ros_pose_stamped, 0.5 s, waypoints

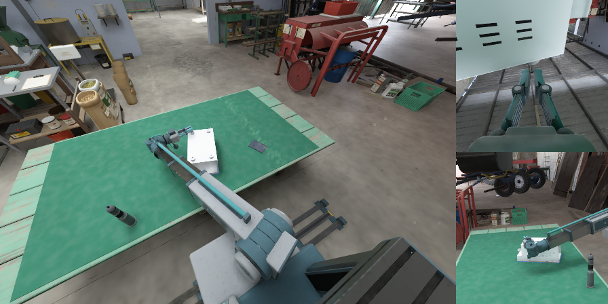R 776 0 174, 10 -99 3, 99 10 1, 6. Base. Head -28 50. Camera 23 133 806, 57 -31 -76, -47 -88 0
pose: {position: {x: 0.7755, y: -0.0002, z: 0.1743}, orientation: {x: 0.469, y: 0.513, z: -0.480, w: 0.535}}
gripper: {position: 0.0062}
base: {forward: 0.0000, left: 0.0000, turn_left: 0.000}
head: {pan: -0.493, tilt: 0.865}

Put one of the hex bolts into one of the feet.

pose: {position: {x: 0.7748, y: 0.0027, z: 0.1650}, orientation: {x: 0.473, y: 0.511, z: -0.476, w: 0.538}}
gripper: {position: 0.0000}
